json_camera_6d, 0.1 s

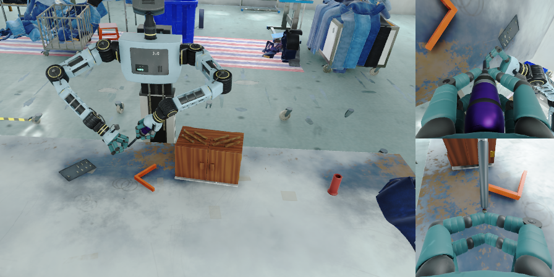R -408 61 1666, 71 68 20, -27 53 -80, 0, tips 19 -5 108, 19 4 108, -19 5 108, -19 -5 108. L -316 -23 1584, -65 51 56, -76 -48 -44, 9, tips 18 13 130, 19 -13 130, -19 -7 129, -19 6 130. Base. Camera 1832, 5 -83 -56
{"right": {"position": [-0.408, 0.061, 1.666], "rotation": [0.651, -0.514, -0.558, -0.274, 0.527, -0.805], "gripper": 0.000, "thumb": [0.019, -0.005, 0.108], "index": [0.019, 0.004, 0.108], "middle": [-0.019, 0.005, 0.108], "ring": [-0.019, -0.005, 0.108]}, "left": {"position": [-0.316, -0.023, 1.584], "rotation": [-0.041, 0.711, -0.702, -0.756, -0.481, -0.443], "gripper": 0.009, "thumb": [0.018, 0.013, 0.130], "index": [0.019, -0.013, 0.130], "middle": [-0.019, -0.007, 0.129], "ring": [-0.019, 0.006, 0.130]}, "base": [0.000, 0.000, 0.000]}

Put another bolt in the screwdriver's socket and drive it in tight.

{"right": {"position": [-0.406, 0.061, 1.665], "rotation": [0.653, -0.513, -0.557, -0.273, 0.526, -0.805], "gripper": 0.000, "thumb": [0.019, 0.001, 0.103], "index": [0.019, -0.005, 0.099], "middle": [-0.019, -0.005, 0.100], "ring": [-0.019, 0.005, 0.100]}, "left": {"position": [-0.316, -0.024, 1.584], "rotation": [-0.040, 0.710, -0.703, -0.756, -0.481, -0.443], "gripper": 0.000, "thumb": [0.016, -0.013, 0.114], "index": [0.024, 0.028, 0.095], "middle": [-0.012, 0.017, 0.113], "ring": [-0.012, -0.021, 0.111]}, "base": [0.000, 0.000, 0.000]}
